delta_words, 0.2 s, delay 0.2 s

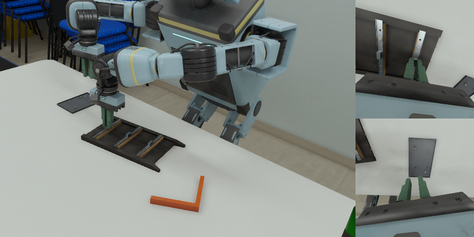R -290 579 1291, 0 100 0, -92 -1 39, 19. L -188 665 1083, 0 100 -1, -87 0 49, 7. Base. Camera 1461, 4 50 87, 100 -8 0

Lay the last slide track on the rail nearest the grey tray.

R right 0 L left 1 near 1 ccw 1 close 1 B500500500
